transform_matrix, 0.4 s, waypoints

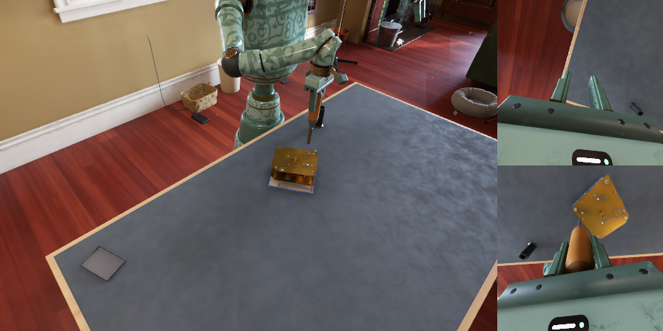R 497 -250 298, -1 1 -100, 13 -99 -1, 37. L 485 438 442, 30 14 -94, 10 -99 -12, 33. Base. Camera 1026 -1047 866, -54 50 -68, 68 74 0
right matrix: 0.991 0.134 -0.014 0.497 0.134 -0.991 0.009 -0.250 -0.012 -0.011 -1.000 0.298; gripper: 0.037
left matrix: 0.949 0.096 0.302 0.485 0.055 -0.988 0.141 0.438 0.312 -0.117 -0.943 0.442; gripper: 0.033
base: 0.000 0.000 0.000

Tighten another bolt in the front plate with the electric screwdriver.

right matrix: 0.991 0.134 -0.006 0.516 0.135 -0.991 0.009 -0.239 -0.005 -0.010 -1.000 0.288; gripper: 0.027
left matrix: 0.949 0.096 0.302 0.485 0.055 -0.989 0.140 0.438 0.312 -0.116 -0.943 0.442
